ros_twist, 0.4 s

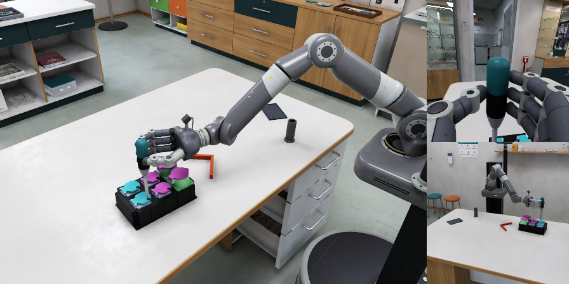R 599 686 261, 31 95 0, 95 -31 0, 29, tips 0 -28 175, 30 24 177, 0 24 178, -30 24 178. Base. Camera -129 1197 915, 55 -61 -57, -74 -67 1

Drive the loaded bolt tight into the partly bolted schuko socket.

twist: {linear: {x: -0.001, y: -0.001, z: -0.007}, angular: {x: 0.00, y: 0.00, z: 0.00}}
gripper: {position: 0.015}
thumb: {thumb_x: 0.000, thumb_y: 0.000, thumb_z: 0.000}
index: {index_x: 0.000, index_y: 0.000, index_z: 0.000}
middle: {middle_x: 0.000, middle_y: 0.000, middle_z: 0.000}
ring: {ring_x: 0.000, ring_y: 0.000, ring_z: 0.000}
cmd_vel: {linear: {x: 0.000, y: 0.000}, angular: {z: 0.000}}
